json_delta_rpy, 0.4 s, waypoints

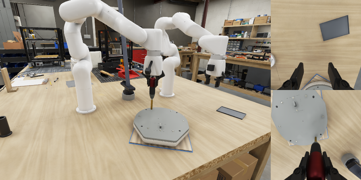R 307 19 216, 1 0 -100, -75 -66 -1, 33. L 391 419 191, 0 1 -100, 100 0 0, 60. Camera 978 -419 456, -84 41 -34, 43 90 2

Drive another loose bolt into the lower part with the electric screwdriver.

{"right": {"position": {"x": -1.7, "y": -3.6, "z": -6.0}, "rotation": {"roll": -0.1, "pitch": 1.0, "yaw": -0.5}, "grip": 0.00}, "left": {"position": {"x": 0.0, "y": 0.6, "z": 0.1}, "rotation": {"roll": -0.5, "pitch": 0.1, "yaw": 0.0}}}
